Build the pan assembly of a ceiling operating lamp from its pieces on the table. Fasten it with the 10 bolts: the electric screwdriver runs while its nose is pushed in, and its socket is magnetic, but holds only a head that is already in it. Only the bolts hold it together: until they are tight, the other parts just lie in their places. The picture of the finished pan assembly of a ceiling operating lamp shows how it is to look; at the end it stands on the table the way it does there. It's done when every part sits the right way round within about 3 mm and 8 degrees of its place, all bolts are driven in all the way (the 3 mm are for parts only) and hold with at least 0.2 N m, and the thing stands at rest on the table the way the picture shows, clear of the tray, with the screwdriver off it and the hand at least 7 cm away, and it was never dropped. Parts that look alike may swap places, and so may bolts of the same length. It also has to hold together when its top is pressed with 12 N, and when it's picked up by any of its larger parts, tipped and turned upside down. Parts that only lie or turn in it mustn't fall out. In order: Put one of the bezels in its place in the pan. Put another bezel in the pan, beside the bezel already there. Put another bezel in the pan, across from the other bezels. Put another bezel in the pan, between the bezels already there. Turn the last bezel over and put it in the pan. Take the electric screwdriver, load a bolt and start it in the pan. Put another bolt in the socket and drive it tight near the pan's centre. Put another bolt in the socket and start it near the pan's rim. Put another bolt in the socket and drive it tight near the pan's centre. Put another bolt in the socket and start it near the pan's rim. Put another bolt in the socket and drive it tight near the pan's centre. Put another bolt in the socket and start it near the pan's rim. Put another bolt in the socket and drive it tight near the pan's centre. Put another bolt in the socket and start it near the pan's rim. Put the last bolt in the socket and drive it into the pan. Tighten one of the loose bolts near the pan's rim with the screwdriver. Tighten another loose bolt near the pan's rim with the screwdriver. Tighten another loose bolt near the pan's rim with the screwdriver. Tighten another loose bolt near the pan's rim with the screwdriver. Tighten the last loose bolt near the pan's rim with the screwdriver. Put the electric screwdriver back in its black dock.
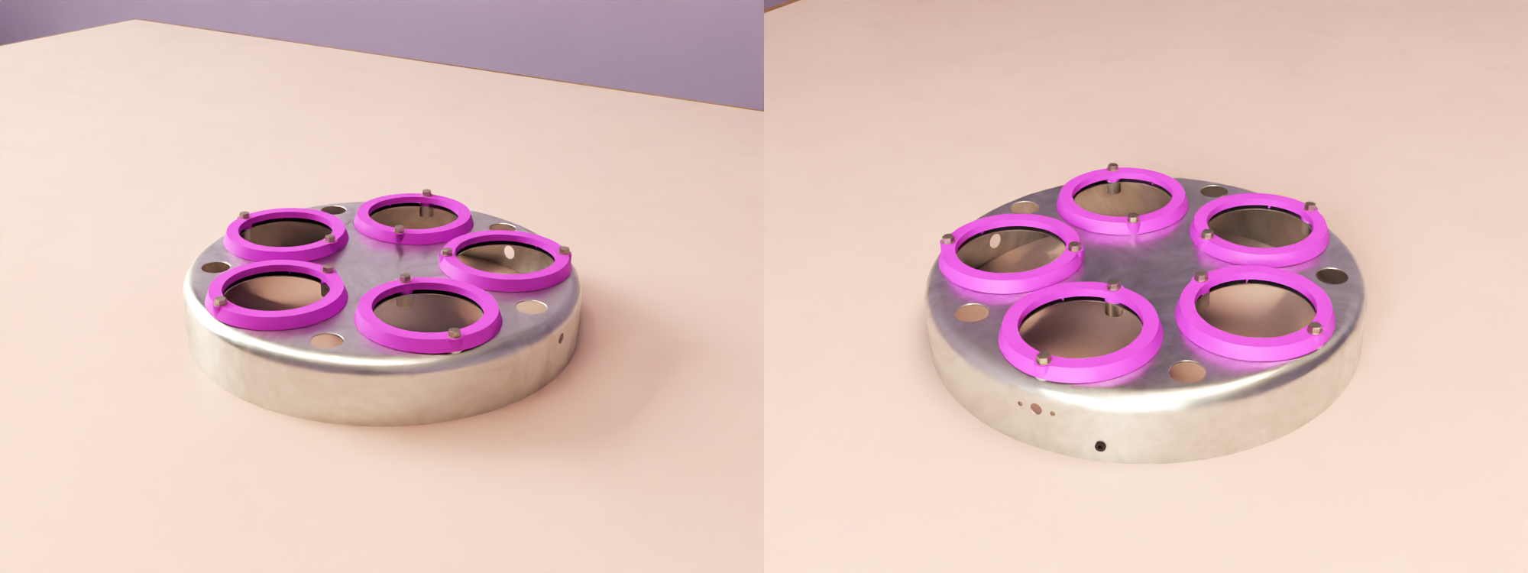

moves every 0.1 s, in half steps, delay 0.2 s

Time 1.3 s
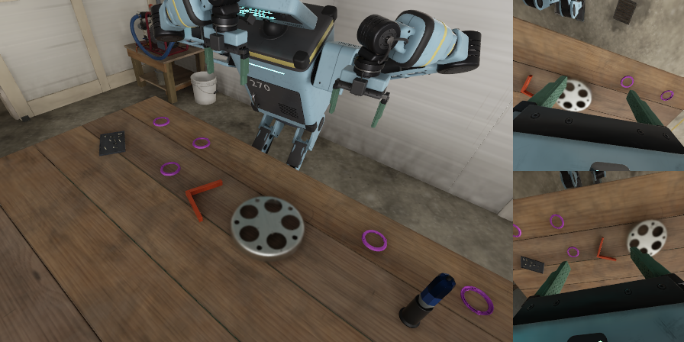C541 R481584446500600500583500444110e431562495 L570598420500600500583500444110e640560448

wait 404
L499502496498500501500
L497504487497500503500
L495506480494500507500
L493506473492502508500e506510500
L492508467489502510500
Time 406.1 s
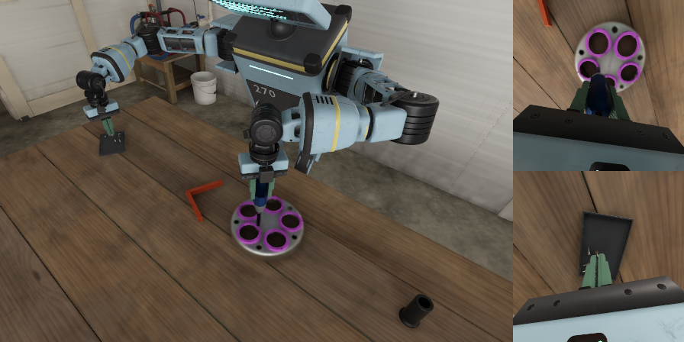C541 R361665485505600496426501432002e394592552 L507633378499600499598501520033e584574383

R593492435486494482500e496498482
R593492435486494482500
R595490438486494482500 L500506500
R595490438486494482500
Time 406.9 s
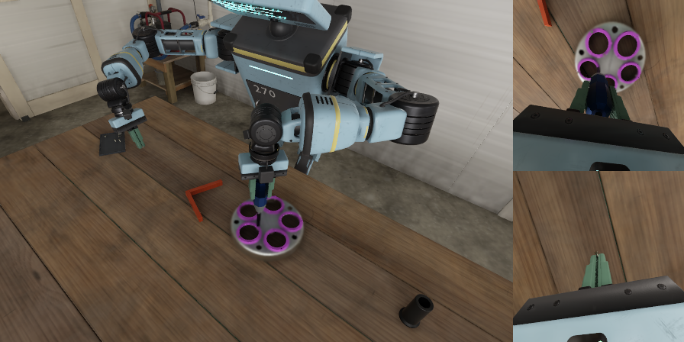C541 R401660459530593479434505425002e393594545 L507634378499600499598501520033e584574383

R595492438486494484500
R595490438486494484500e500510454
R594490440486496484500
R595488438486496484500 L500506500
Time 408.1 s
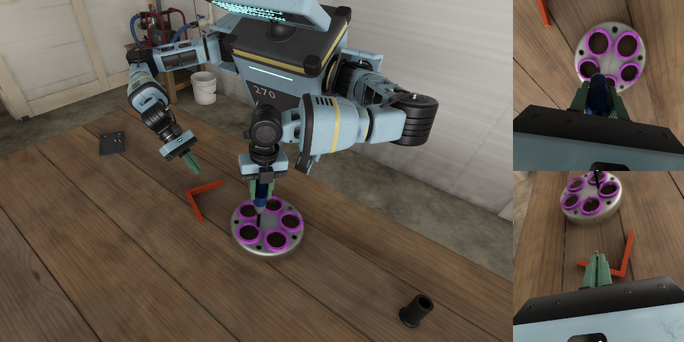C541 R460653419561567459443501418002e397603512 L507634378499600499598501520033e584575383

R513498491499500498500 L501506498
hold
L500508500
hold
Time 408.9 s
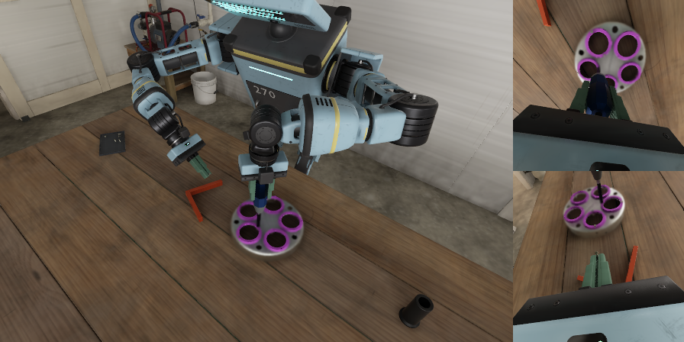C541 R467652415564563457444500417002e398605507 L507634378499600500598501520033e584575383

hold
hold
hold
hold
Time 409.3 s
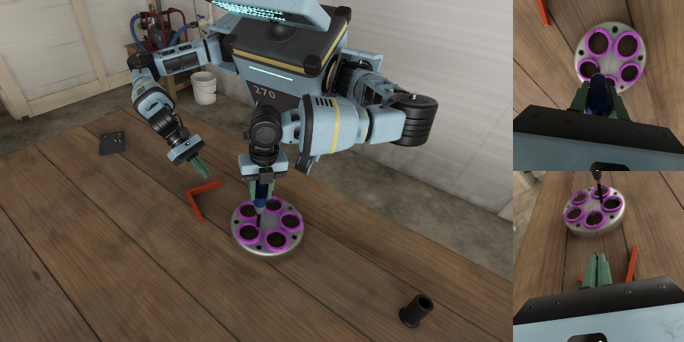C541 R467652415564563457444500417002e398605507 L507634378499600500598501520033e584575383

L500506500
hold
L500508500
hold
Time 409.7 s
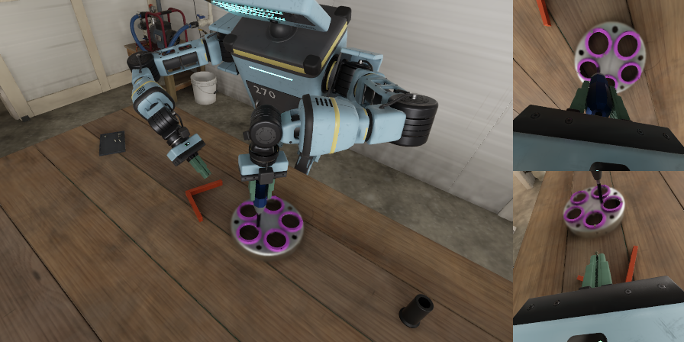C541 R467652415564563457444500417002e398605507 L507635378499600500598501520033e584575383

hold
hold
hold
hold
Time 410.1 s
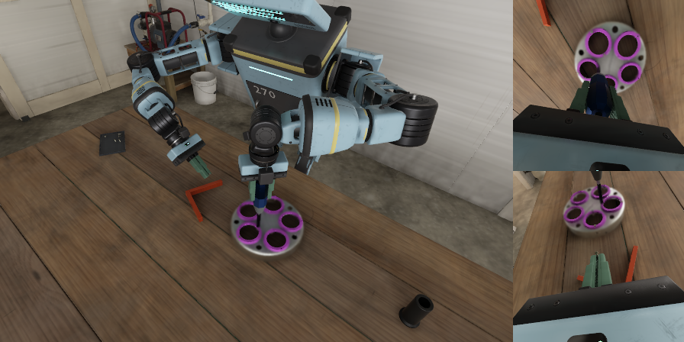C541 R467652415564563457444500417002e398605507 L507635378499600499598501520033e584575383

hold
hold
L500500500
L500496500
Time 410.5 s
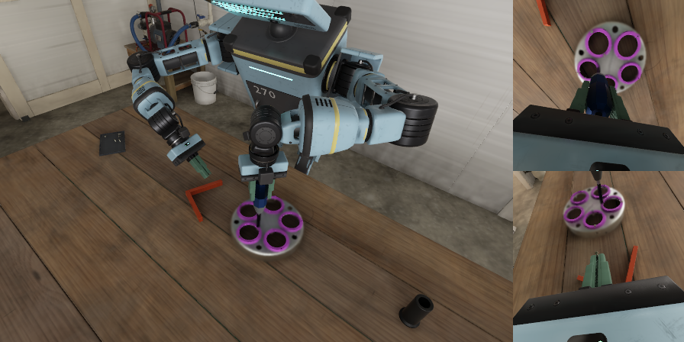C541 R467652415564563457444500417002e398605507 L507635378499600499598501520033e584575383

L500496500
hold
hold
hold
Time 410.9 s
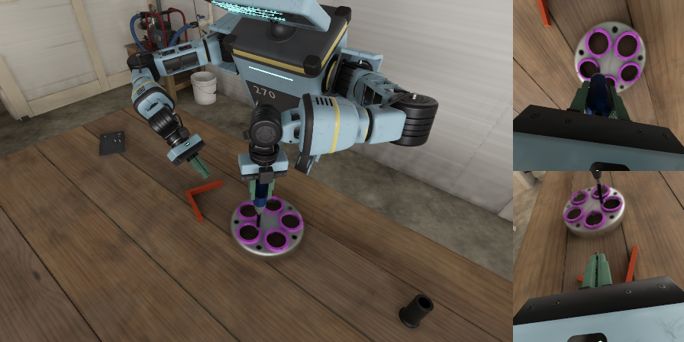C541 R467652415564563457444500417002e398605507 L507634378499600500598501520033e584575383

hold
hold
hold
hold
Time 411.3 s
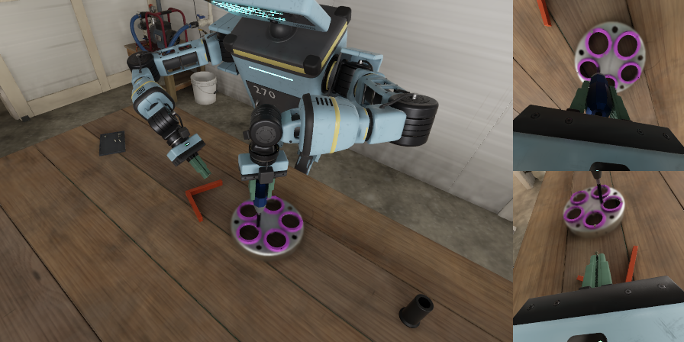C541 R467652415564563457444500417002e398605507 L507634378499600500598501520033e584575383

hold
hold
hold
hold
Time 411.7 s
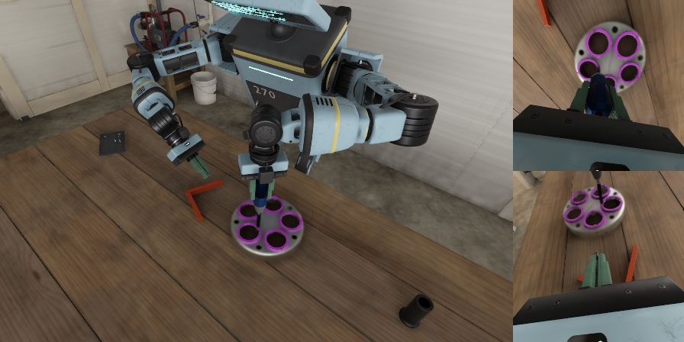C541 R467652415564563457444500417002e398605507 L507634378499600500598501520033e584575383

L507500496503500505500
L515500489509500513500
L525502484515500521500
L532504479518502525500
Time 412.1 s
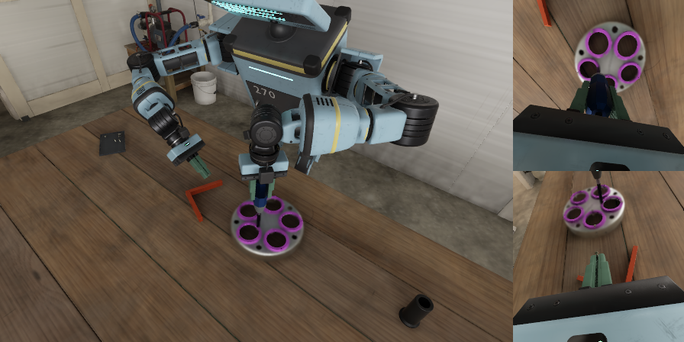C541 R467652415564563457444500417002e398605508 L508634378498600500598502520033e585575383

R500500500 L535508478520502528500e574526511
L535508478520500528500
L533510478518498527500
L528512478517500523500
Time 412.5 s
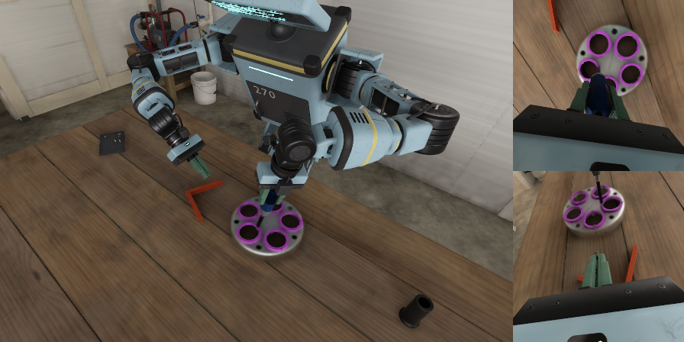C541 R467652415564563457444500417002e398605508 L514635373479597514596518521033e600581384

L523510483512500518500
L515508489507500514500
L510502494504500507500
L507496496
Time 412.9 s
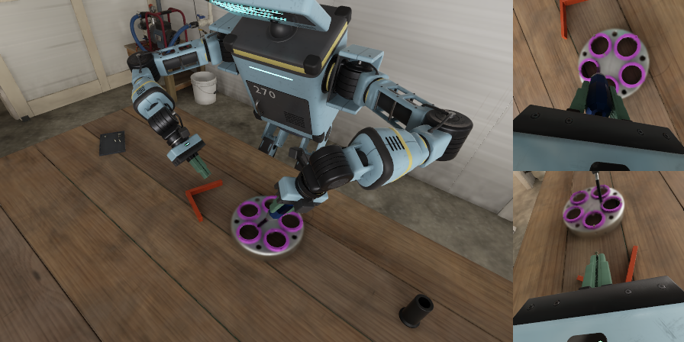C541 R467652415564563457444500417002e398605508 L520637369461588526591533524033e611587387

L504486499500500500500
L501478502498502501500
L494470509497506503500
L483466518497508503500
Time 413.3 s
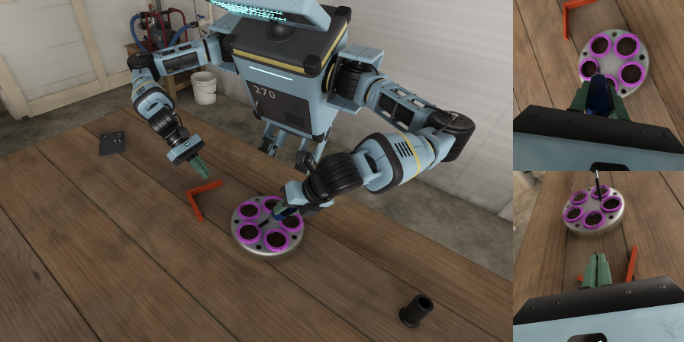C541 R467652415564563457444500417002e398605508 L522637368458587528590535525033e613588388

L467464531495512505500
L454462542493518504500e473480491
L443462551490520506500
L437464560490522508500
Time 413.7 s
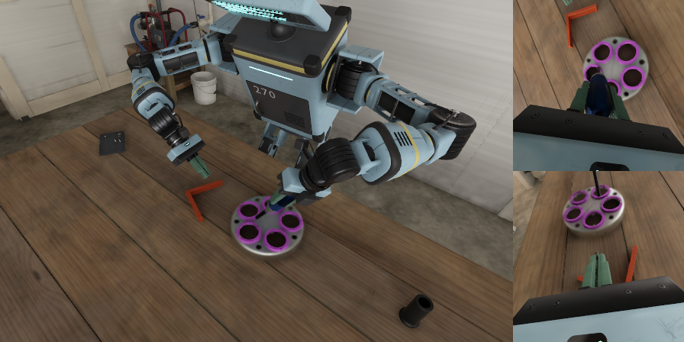C541 R467652415564563457444500417002e398605508 L518630372458586528591538518033e612586387

L434466563490524508500
L432462563490524508500e445476488
L434466563490522508500
L436470562490522508500
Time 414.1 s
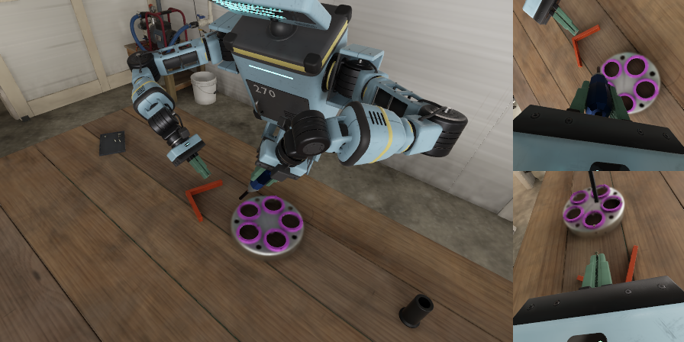C541 R467653415564563457444500417002e399604508 L505623384459587528590543500033e602582385

L442478555492520506500
L451480547492516506500
L462490536495512505500e461486498
L473496526497508503500
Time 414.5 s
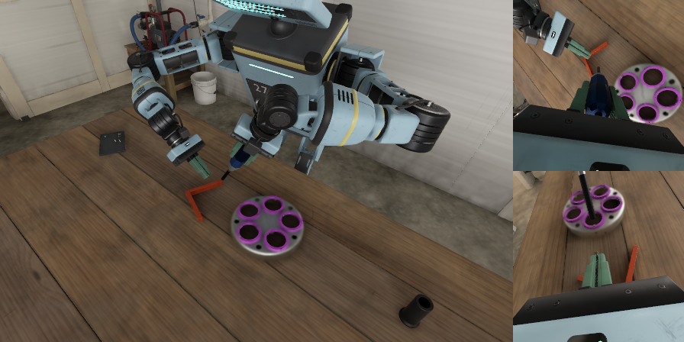C541 R467653415564563457444500417002e399604508 L491617397459587528587546482033e590578383

L484500514
L492502506
L498502501
hold
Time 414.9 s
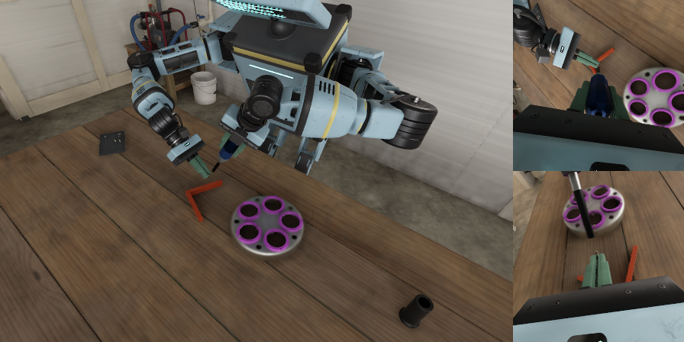C541 R467652415564563457444500417002e399604508 L484616403459587528584548475033e583576382

hold
hold
L500498500
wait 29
R505492497
R510484494
R512482493
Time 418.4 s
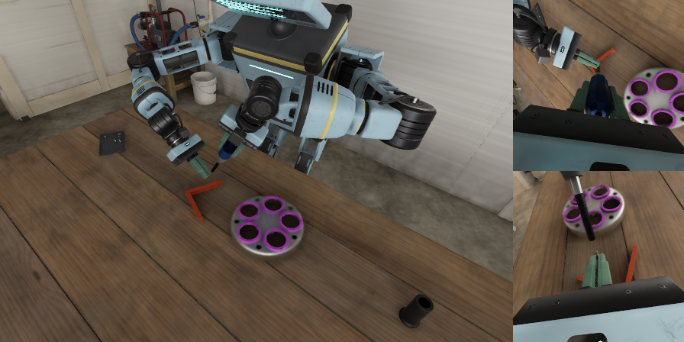C541 R467652415564563457444500417002e399604508 L484616404459587528584548475033e583577382

R510484494
R507486498
R504490499
R502494499
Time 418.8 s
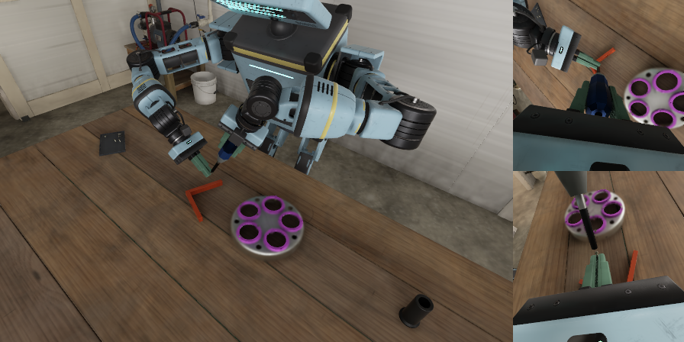C541 R469649414564563457444500417002e399602506 L484616404459587528584548475033e583577382

R502496499
hold
hold
hold
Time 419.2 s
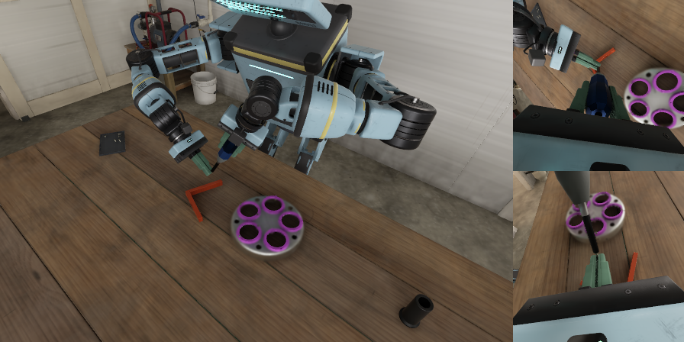C541 R469648414564564457444500417002e399602505 L484616403459587528584548475033e583577382

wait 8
L499500502503492497500
R501496498 L500500500510478492500
L500500500517466490500
L500500500520462489500
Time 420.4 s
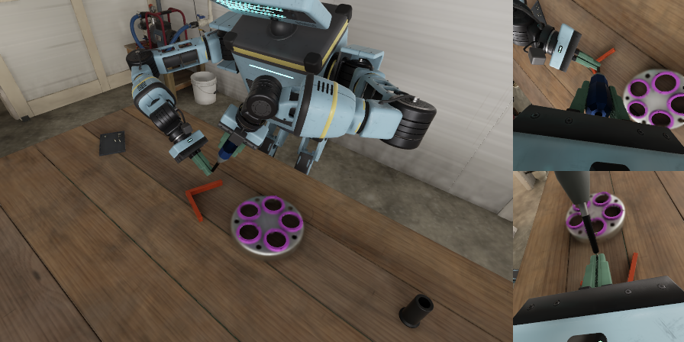C541 R469648414564564457444500417002e399602505 L484616404459587528586547480033e583576382

L500500500513470489500
L499500502
L500500500502496499500
hold
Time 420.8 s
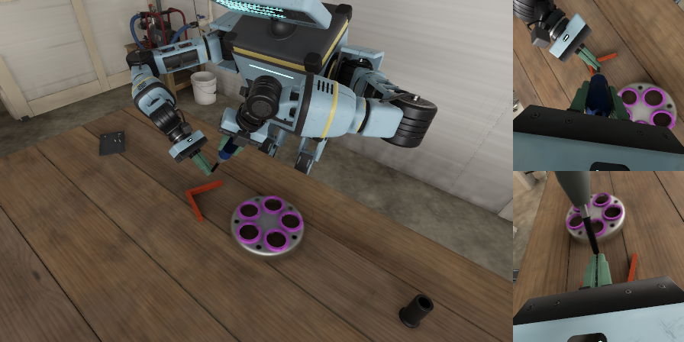C541 R469647413564564457444500417001e399602505 L484616403459587528591541506033e583575383

hold
hold
hold
hold
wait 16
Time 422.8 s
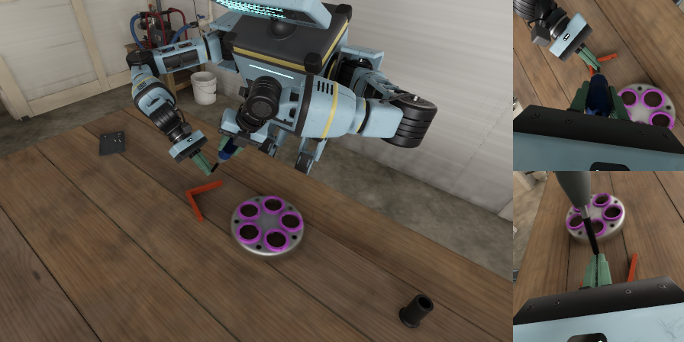C541 R469647413564563457444500417001e399602505 L484616403459587528591541507033e583576382

hold
hold
R502502501500500500515
R502502501500500500509
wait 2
R498498501 L502496501
R495494505 L504494499
